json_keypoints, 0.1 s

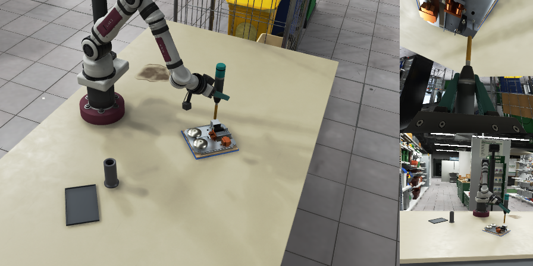R 444 103 919, 40 70 -59, -87 49 0, 33. Camera 786 -1160 1820, -24 73 -64, 93 36 7
{"arm": {"points": [396.1, 18.9, 989.2, 467.3, 90.2, 918.9, 421.3, 116.4, 918.8]}}

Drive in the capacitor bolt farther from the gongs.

{"arm": {"points": [412.4, 35.0, 982.7, 469.5, 114.7, 912.8, 452.2, 124.6, 912.8]}}
